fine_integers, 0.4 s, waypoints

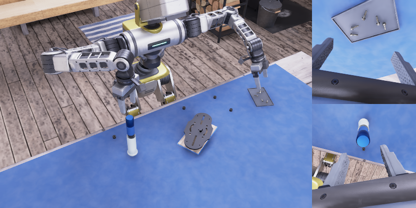R 359 -279 1054, 0 0 -100, 51 -86 0, 58. L 342 494 867, 35 19 -92, -49 87 0, 106. Base. Camera 1171 -601 1854, -65 36 -68, 48 88 0
35944,-27875,105356,-30262,-8361,-39,5795,34174,49416,86671,-6957,26544,1407,10600,0,0,0

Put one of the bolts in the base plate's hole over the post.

35910,-27941,101774,-30265,-8363,-40,5795,35563,49466,86893,-11369,23942,3073,8500,20,1,12
